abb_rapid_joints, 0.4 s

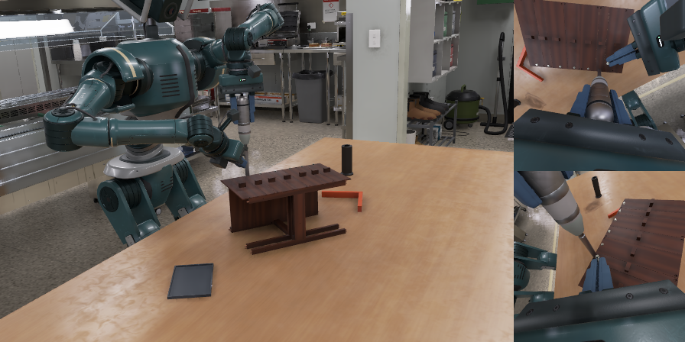R joints 61 65 -73 109 -57 53 -60, 415 -144 210, 0 80 -60, 100 -5 -6, 2. L joints 117 -3 -103 83 -61 81 33, 400 -93 320, 1 0 -100, -72 -69 -1, 34. Torso joints 415. Base. Camera 1140 -1267 595, -49 82 -29, 86 50 -5
T_ROB_R: MoveAbsJ [61.2,64.8,-72.9,109.2,-57.4,53.2,-60.3], vmax, fine, tool0;
T_ROB_R: g_MoveTo 1.8;
T_ROB_L: MoveAbsJ [117.2,-2.6,-103.4,82.6,-60.9,80.8,33.2], vmax, fine, tool0;
T_ROB_L: g_MoveTo 33.6;
Set_torso [415.4];
Set_base [0.0,0.0,0.0];

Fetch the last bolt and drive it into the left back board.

T_ROB_R: MoveAbsJ [56.4,63.2,-72.9,107.0,-57.2,50.1,-69.4], vmax, fine, tool0;
T_ROB_R: g_MoveTo 0.0;
T_ROB_L: MoveAbsJ [116.7,-2.5,-103.7,83.0,-61.3,80.1,33.3], vmax, fine, tool0;
T_ROB_L: g_MoveTo 0.0;
Set_base [0.0,0.2,0.0];
